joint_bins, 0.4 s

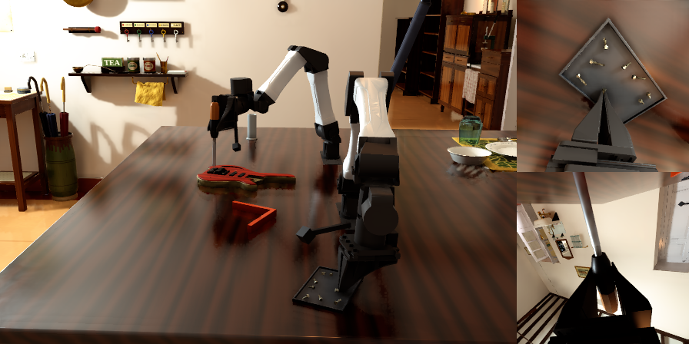R joints 25 14 124 -45 49 -2, 463 7 929, 41 91 -3, -91 41 -1, 29. L joints -87 32 88 60 87 105, 135 713 777, 5 1 -100, 20 -98 0, 2. Camera 263 1599 1262, 4 -96 -28, -100 -4 1

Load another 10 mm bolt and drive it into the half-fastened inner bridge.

128 128 128 128 128 128 65 135 117 123 140 133 105 0
